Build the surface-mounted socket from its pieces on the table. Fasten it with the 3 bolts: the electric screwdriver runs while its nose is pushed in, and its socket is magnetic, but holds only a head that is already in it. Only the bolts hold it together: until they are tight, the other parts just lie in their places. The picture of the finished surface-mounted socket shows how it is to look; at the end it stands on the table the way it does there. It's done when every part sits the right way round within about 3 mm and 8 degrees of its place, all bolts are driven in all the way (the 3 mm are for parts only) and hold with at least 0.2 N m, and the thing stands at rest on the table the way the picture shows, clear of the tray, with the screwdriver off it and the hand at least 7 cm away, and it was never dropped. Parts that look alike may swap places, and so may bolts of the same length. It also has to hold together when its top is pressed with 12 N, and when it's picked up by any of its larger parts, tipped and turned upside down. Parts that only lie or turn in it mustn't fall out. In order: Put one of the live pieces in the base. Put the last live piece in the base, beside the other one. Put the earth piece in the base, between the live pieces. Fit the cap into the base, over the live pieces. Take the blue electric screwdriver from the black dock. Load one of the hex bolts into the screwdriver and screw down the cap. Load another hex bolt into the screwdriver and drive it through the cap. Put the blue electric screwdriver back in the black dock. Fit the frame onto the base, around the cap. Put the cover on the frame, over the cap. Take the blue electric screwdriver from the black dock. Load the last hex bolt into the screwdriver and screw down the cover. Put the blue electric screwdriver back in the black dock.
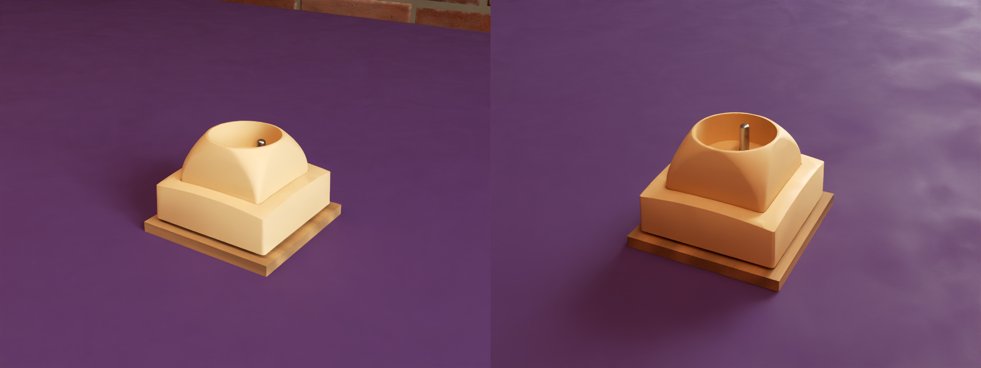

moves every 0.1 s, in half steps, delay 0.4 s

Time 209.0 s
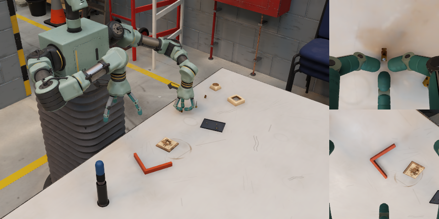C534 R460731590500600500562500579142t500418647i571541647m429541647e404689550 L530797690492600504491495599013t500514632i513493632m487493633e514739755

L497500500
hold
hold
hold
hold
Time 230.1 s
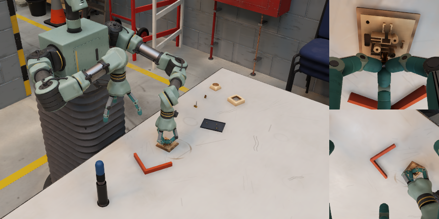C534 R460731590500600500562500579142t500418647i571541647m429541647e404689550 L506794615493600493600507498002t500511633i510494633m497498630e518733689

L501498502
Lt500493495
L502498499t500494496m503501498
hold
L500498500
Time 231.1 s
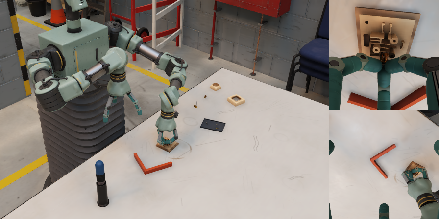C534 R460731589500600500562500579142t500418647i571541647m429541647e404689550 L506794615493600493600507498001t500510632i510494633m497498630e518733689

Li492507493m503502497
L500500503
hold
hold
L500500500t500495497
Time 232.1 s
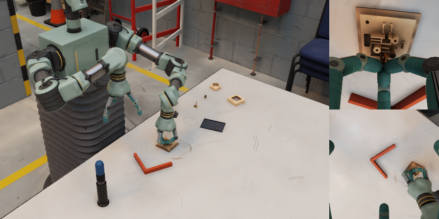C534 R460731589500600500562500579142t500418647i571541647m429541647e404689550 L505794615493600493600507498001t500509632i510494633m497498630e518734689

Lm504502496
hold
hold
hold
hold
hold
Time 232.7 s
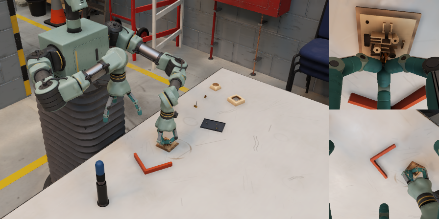C534 R460731589500600500562500579142t500418647i571541647m429541647e404689550 L505794615493600493600507498001t500509632i510494633m497498630e518734689

Lt500496498i492507493
hold
hold
Lm505502496
hold
Li492506493
hold
hold
hold
hold
Lm505502495
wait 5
Li491506493
Lt500496499
hold
hold
Lt500497499
Lm506503495
hold
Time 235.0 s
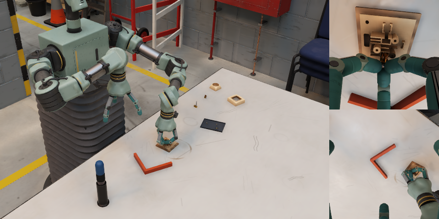C534 R460731589500600500562500579142t500418647i571541647m429541647e404689550 L505794615493600493600507498001t500509632i510493633m497498630e518734689

hold
hold
hold
hold
hold
Lm506503494
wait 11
L498500501501500502500
L498500501506498508500
L498498501511498514500
L501498502515498516500
L500498500516500518500
L500498500516500518500
L500498500516500518500m507503493
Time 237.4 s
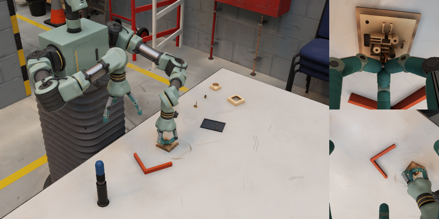C534 R460731590500600500562500579142t500418647i571541647m429541647e404689550 L505794615492599494600508498001t500509632i510493633m497497630e518733688

L500496503516498518500
L500496503512498516500
hold
L498496501502500503500t500496499m504503498
L498496501t500497499i493505495m502502498
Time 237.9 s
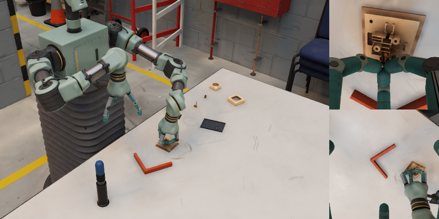C534 R460731589500600500562500579142t500418647i571541647m429541647e404689550 L505794615479598506598521501001t500509632i509493633m497498630e516731682

Li494505495
Lm502502498
Lt500498499
Li495505496m501501499
hold
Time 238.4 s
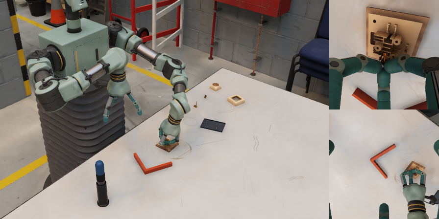C534 R460731589500600500562500579142t500418647i571541647m429541647e404689550 L505794615472595512596528503000t500509632i509493633m497498630e515729678

hold
hold
Lt500499500
hold
hold
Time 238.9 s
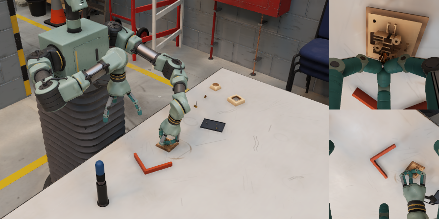C534 R460731589500600500562500579142t500418647i571541647m429541647e404689550 L505794615472595512596528503000t500509632i509493633m497498631e515729678

Li495505495
hold
hold
hold
hold
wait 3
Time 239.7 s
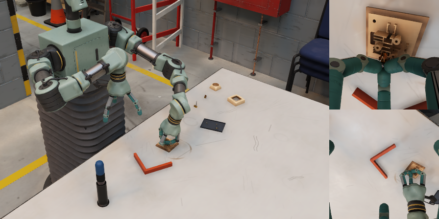C534 R460731589500600500562500579142t500418647i571541647m429541647e404689550 L505794615472595512596528503000t500509632i508493633m496498631e515729678

hold
hold
hold
hold
hold
hold
Li495506494
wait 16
L500498503498502501500
L500498503498512507500
L499498506496522514500
L498496504497520512500
L498498504
hold
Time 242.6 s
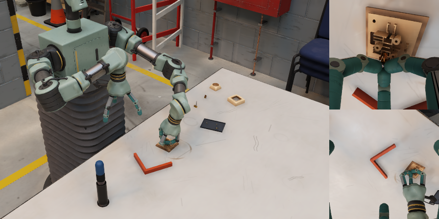C534 R460731589500600500562500579142t500418647i571541647m429541647e404689550 L505794615472595512596528502000t500509632i509493633m496498631e515729678

L497498505
hold
L498498504
hold
L500498500
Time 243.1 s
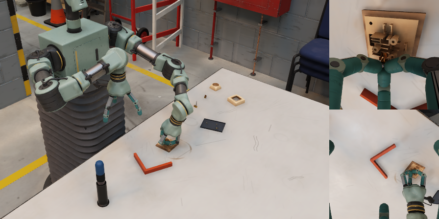C534 R460731589500600500562500579142t500418647i571541647m429541647e404689550 L505794615467593513594534492000t500509632i509493633m496498631e514729677

hold
L502498499
hold
hold
L498498504
L497498505
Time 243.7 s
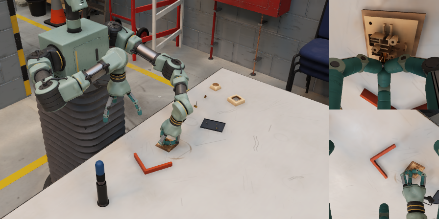C534 R460731589500600500562500579142t500418647i571541647m429541647e404689550 L505794615467593513594534492000t500509632i509493633m496498631e514729677

hold
L495498504
hold
hold
hold
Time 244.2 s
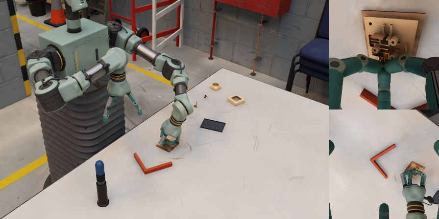C534 R460731589500600500562500579142t500418647i571541647m429541647e404689550 L505794615467593513594534492000t500509632i509493633m496498631e514729677

L500500503
L501500502
hold
hold
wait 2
L498498504
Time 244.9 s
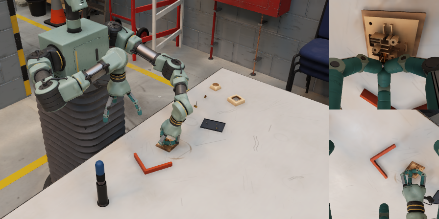C534 R460731589500600500562500579142t500418647i571541647m429541647e404689550 L505794615467593513594534492000t500509632i509493633m496498631e514729677

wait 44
L497500502502498496500
L497502502507498492500
L497504502508498491500
L497506502
L500496503500500500500
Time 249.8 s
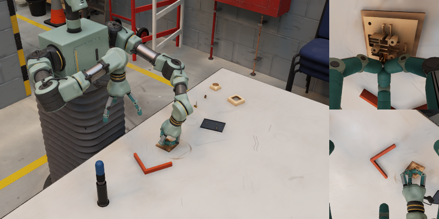C534 R460731589500600500562500579142t500418647i571541647m429541647e404689550 L505794615467593513594534492000t500509632i509493633m496498631e514729677

L498496504498500501500
hold
hold
hold
hold
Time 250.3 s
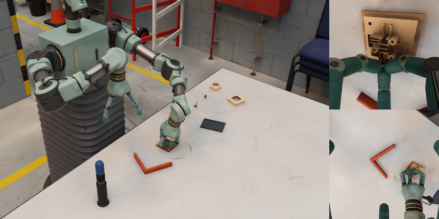C534 R460731589500600500562500579142t500418647i571541647m429541647e404689550 L505795615471594517595530494000t500509632i509493633m496498630e513728675

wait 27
Li494505495
hold
hold
hold
hold
hold
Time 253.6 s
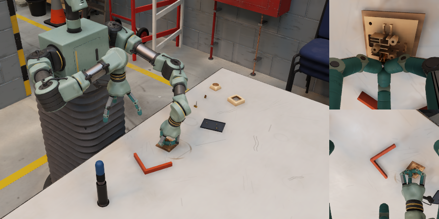C534 R460731589500600500562500579142t500418647i571541647m429541647e404689550 L505795615471594516595531494000t500509632i509493633m496498630e514728675

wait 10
L497498502502498499500
L497498502503498498500
L497500502503498498500
L497502502
L500504503502500499500
hold
L498496504500500500500
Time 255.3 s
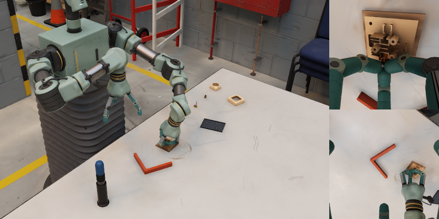C534 R460731589500600500562500579142t500418647i571541647m429541647e404689550 L505795615471594517595530495000t500509632i509493633m496498631e513728675

hold
hold
hold
hold
L498498501
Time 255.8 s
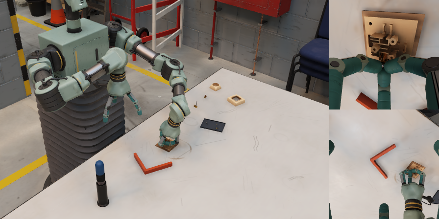C534 R460731589500600500562500579142t500418647i571541647m429541647e404689550 L505795615472594518596529495000t500509632i509493633m496498631e513728674

hold
hold
hold
hold
hold
hold
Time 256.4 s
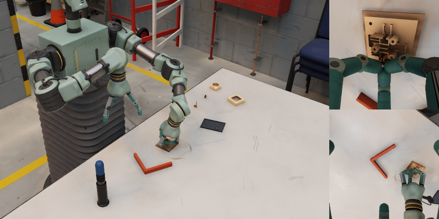C534 R460731589500600500562500579142t500418647i571541647m429541647e404689550 L505795615472594518595529496000t500509632i509493633m496498631e513728674

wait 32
L498500504
L498502504498502501500
L498504504
L500498503500500500500
hold
hold
hold
hold
hold
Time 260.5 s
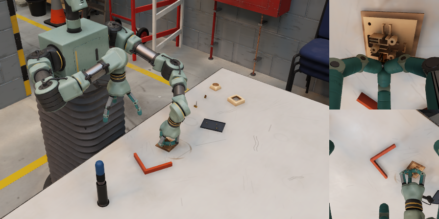C534 R460731589500600500562500579142t500418647i571541647m429541647e404689550 L505795615472594517595530494000t500509632i509493633m496498631e513728674

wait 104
L498498504496500498500
L497498505492500493500
L497498505490500487500
L497498505490500485500
L497498505490500487500
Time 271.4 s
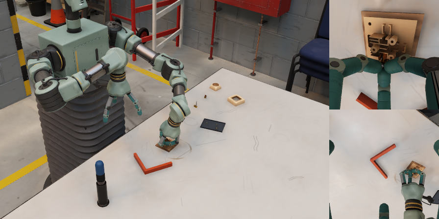C534 R460731589500600500562500579142t500418647i571541647m429541647e404689550 L505795615472594518595529495000t500509632i509493633m496498631e513728674

L495498504494500492500
L497500502
hold
L497502502
hold
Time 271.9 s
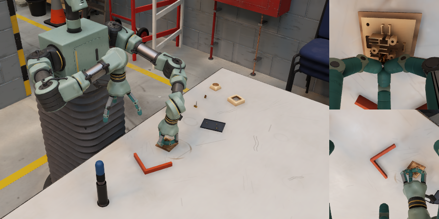C534 R460731589500600500562500579142t500418647i571541647m429541647e404689550 L505795615480597511598520493000t500509632i508493633m496498631e515729679

L500498503
hold
hold
hold
hold
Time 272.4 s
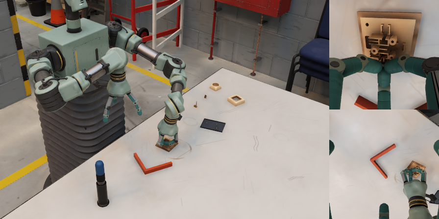C534 R460731589500600500562500579142t500418647i571541647m429541647e404689550 L505795615481598510598519493000t500509632i509493633m496498631e516729680

hold
hold
hold
hold
hold
hold
L497498502
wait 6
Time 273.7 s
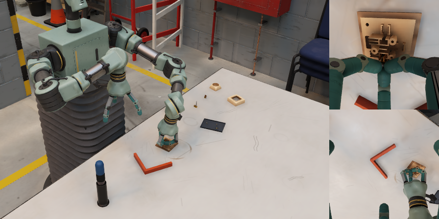C534 R460731589500600500562500579142t500418647i571541647m429541647e404689550 L505795615481598511598520493000t500509632i509493633m496498631e516729680

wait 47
Li495505495
Li498502498m500500499
Lt500501500i501500500m499500500
Lt500502500i502499500m498499500
Lt500504500i503498500m497498500
Lt500505500i504498500m496498500
Li503498500m497498500
Lt500503501i501499500
Lt500502501
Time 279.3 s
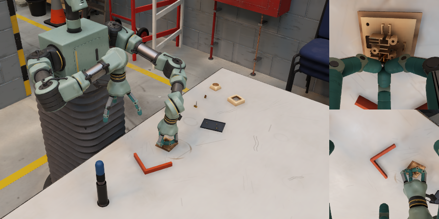C534 R460731589500600500562500579142t500418647i571541647m429541647e404689550 L505795615481598511598520493003t500510632i510493633m495497630e516729680

Lt500502501
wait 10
Lt500500501
hold
hold
hold
hold
hold
hold
Lt500500499
hold
hold
hold
Lt500503501i502500500m495497501
hold
Lt500503501i502501500m495497502
Lt500502501
Lm498499501
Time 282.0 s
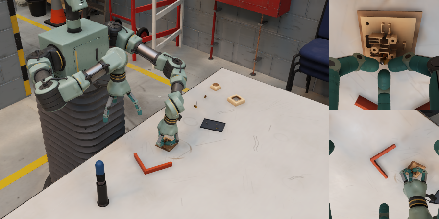C534 R460731589500600500562500579142t500418647i571541647m429541647e404689550 L505795615481598511598520493011t500514632i512491633m492495630e516729680

hold
Lt500501500
hold
hold
hold
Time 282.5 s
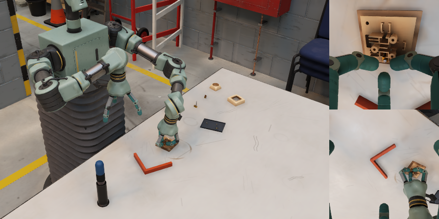C534 R460731589500600500562500579142t500418647i571541647m429541647e404689550 L505795615481598511598520493018t500518633i514492633m486492632e516729680

Lt500499500
hold
hold
hold
hold
hold
hold
hold
Lt500499500
hold
hold
hold
hold
Lt500501500
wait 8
L500494503
L500490503
L500480503
L498468501t500499500
L498456501
L497450500
L497454502
L497462502
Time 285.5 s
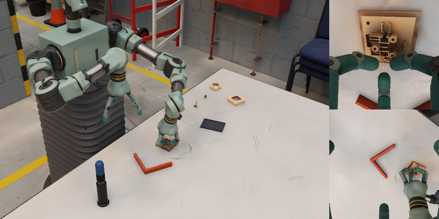C534 R460731589500600500562500579142t500418647i571541647m429541647e404689550 L505794616481598511598520493018t500517633i515492633m486492633e516729680

L498476501
hold
hold
hold
hold
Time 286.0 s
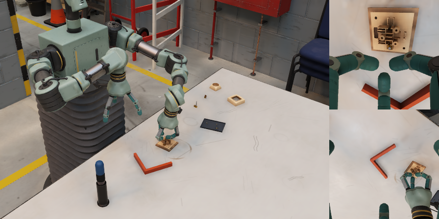C534 R460731589500600500562500579142t500418647i571541647m429541647e404689550 L505785615481598510598520493017t500516633i515492633m486492633e518723680

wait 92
L498496504
L503490510
L508480519t500503500i502499500m498499500
L515470539502494499500m497498500
L524468560502490499500m498499500
L534472585502482496500t500507500i506496500m494496500
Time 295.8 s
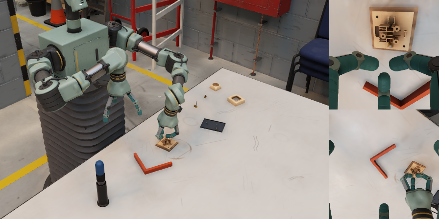C534 R460731589500600500562500579142t500418647i571541647m429541647e404689550 L505784615481598511598520493017t500516633i515492633m486492633e518722680

L540480603503476495500t500502500i502499500m498499500
L543488613505472493500t500509501i508495500m492495500
L544494618508470494500t500501500i502499500m498499500
L546496619508468494500t500509500i508495500m492495500
L547496621508468494500t500504501i501500499m499500500
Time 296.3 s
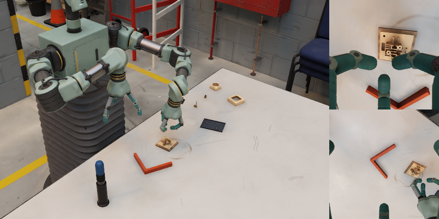C534 R460731589500600500562500579142t500418647i571541647m429541647e404689550 L510779627482598510598518500027t500522633i518489633m482489633e522719689

L547498621505468493500t500507501i508496503m492496503
L547498621505468493500t500504503i506497504m494497504
L547498621507468492500t500507506i511493510m489494510
L547496621507470492500t500509510i507496507m493496507
L547496621507470492500t500509509i508495509m492495509
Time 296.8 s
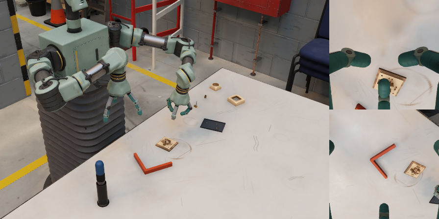C534 R460731590500600500562500579142t500418647i571541647m429541647e404689550 L520778653485598511596512524042t500530633i524486633m475486633e528718714

L547496621505468493500t500507504i502499501m498499501
L546496619505468493500t500504503i505497504m495497504
L546496619505468493500t500502500i498501499m502501499
L546496619504468492500t500503502i506497503m495497503
L547496618504468492500t500511501i509495501m491494501
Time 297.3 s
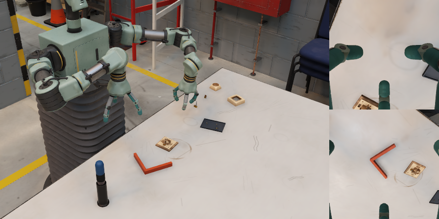C534 R460731590500600500562500579142t500418647i571541647m429541647e404689550 L531778680488599511588506547069t500542644i537479644m463479644e526716740

L546496619505468491500t500519501i517490502m483490502
L547498618505470491500t500513501i503498501m497498501
L546498619504470492500t500504500i504498500m496498500
L544502618504470492500t500501500i502499500m498499500
L541510607503474495500t500509500i511493500m489493500
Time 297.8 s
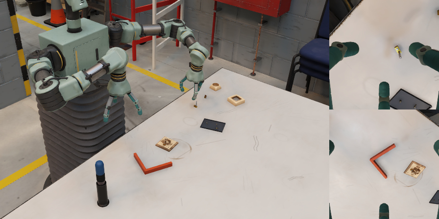C534 R460731590500600500562500579142t500418647i571541647m429541647e404689550 L542778706490599511574500568085t500550647i544475646m456475646e518712761

L536522594503478495500i505497500m495497500
L527534570502486496500t500506499i507496499m493496499
L517542548t500511499i510494499m489494499
L509540524t500513500i515491499m485491499
L502530509m488493500
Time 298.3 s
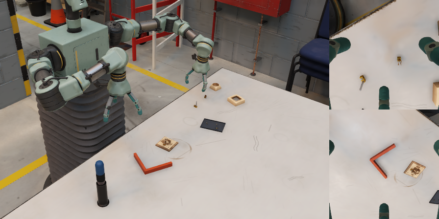C534 R460731590500600500562500579142t500418647i571541647m429541647e404689550 L553779732492599512557495582111t500565647i555468647m446468647e510709775

L498516501
Lt500502500
hold
hold
hold
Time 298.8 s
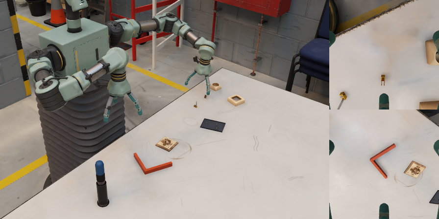C534 R460731590500600500562500579142t500418647i571541647m429541647e404689550 L556788740493599512553493585142t500581647i570459646m430459646e508710777

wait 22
L497498500
L498506497
L498516497
L496524498500502500500
L494526502
L494518505
L494506505
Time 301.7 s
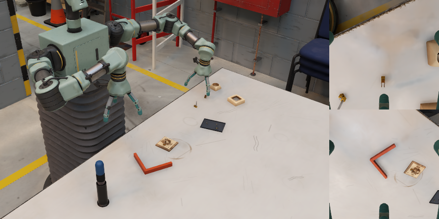C534 R460731590500600500562500579142t500418647i571541647m429541647e404689550 L556789740493599512553493585142t500583647i571459646m429459647e508711777

L493496508
L493490508
L493488508
L495488507
L493488508
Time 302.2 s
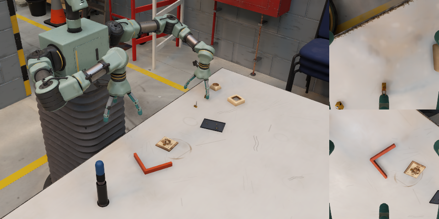C534 R460731590500600500562500579142t500418647i571541647m429541647e404689550 L556794740493599512554493584142t500582647i571459646m429459647e509712776

L493490508
L492490509
L492490509
L493492511
L493494511
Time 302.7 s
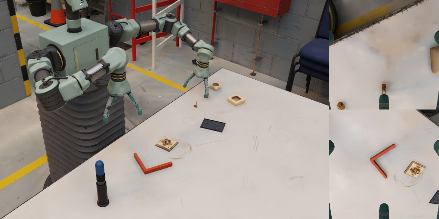C534 R460731590500600500562500579142t500418647i571541647m429541647e404689550 L555792742493599512554493584142t500582647i571459646m429459647e507711778

L493494511
L492494509
L492494509
L493490508
L494478505
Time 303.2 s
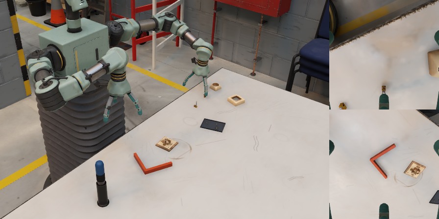C534 R460731590500600500562500579142t500418647i571541647m429541647e404689550 L554791744493599512554493584142t500582647i571459646m429459647e506710780

L494466502
L496458501
L497458500
L499470498
hold
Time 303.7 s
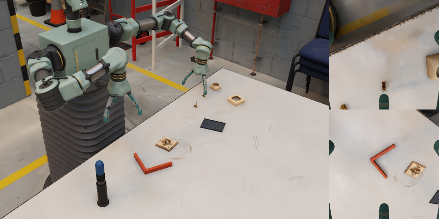C534 R460731590500600500562500579142t500418647i571541647m429541647e404689550 L553789746493599512554493584142t500582647i571459646m429459647e505709781

hold
L497496500
hold
hold
hold
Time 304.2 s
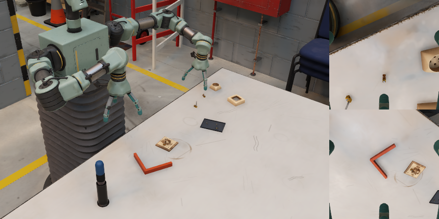C534 R460731590500600500562500579142t500418647i571541647m429541647e404689550 L553783746493599512554493584142t500582647i571459646m429459647e504707783

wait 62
L499496498t500497500i498501501m502501500
L499498496t500490503i487508505m512507504
L503498490t500480505i474515506m525515506
L508500484t500470505i459524503m539523504
L511502476499500498500t500472502i463522499m537522500
L512504470t500477498i471517494m530517495
L514504466498500497500t500482494i480511489m521512489
L514504466t500477489i481511486m519511485
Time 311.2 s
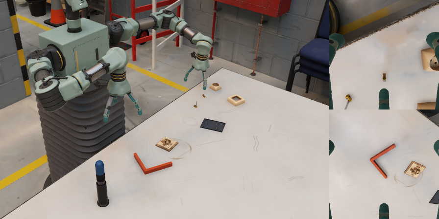C534 R460731590500600500562500579142t500418647i571541647m429541647e404689550 L553783745493599512554493584115t500569650i555468651m445468651e504707782

L514506463t500481491i488507490m512507489
L513506465499500498500t500506496i517490498m483490497
L514506463496500498500t500506495i513493495m488493495
L513504465t500501491m489494495
L513506465t500498495i494504495m506504495
